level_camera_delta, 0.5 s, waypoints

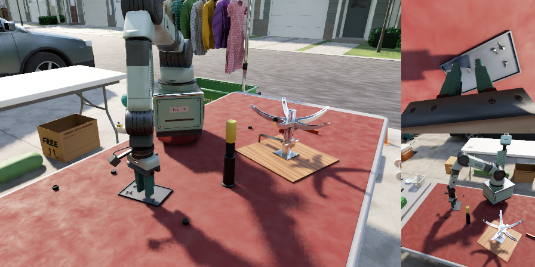R -165 513 748, 0 100 -1, -76 0 65, 28. Camera 548, 0 40 92, 100 -1 0

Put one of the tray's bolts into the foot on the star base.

R501510500500502500488
